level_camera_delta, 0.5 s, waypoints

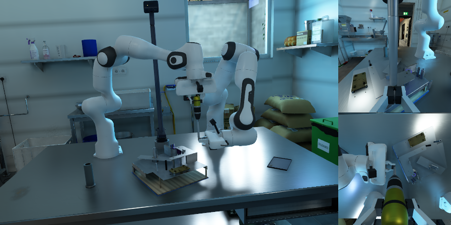R 126 201 1230, 2 100 -5, -100 1 -10, 35. L 138 408 1230, -100 0 -1, -1 0 100, 2. Camera 572, -1 20 98, 100 6 0

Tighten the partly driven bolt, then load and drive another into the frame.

R500513501500500500490 L500499499500500500503
